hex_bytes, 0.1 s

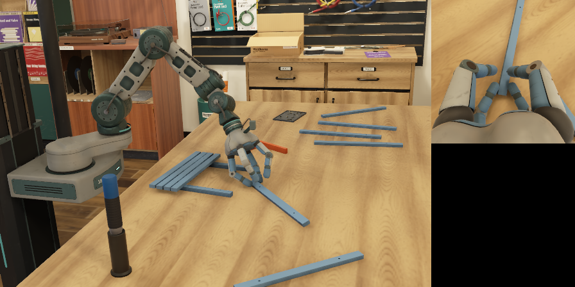R 93 608 1440, 36 77 -53, -89 45 4, 38, tips 0 -29 156, 25 0 155, 0 28 156, -25 0 155. Base. Camera 1400, -2 32 95, 100 5 0

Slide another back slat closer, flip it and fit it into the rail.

81E7DE7E1800800800A2480080080080C8007FC800800800800800800800800800
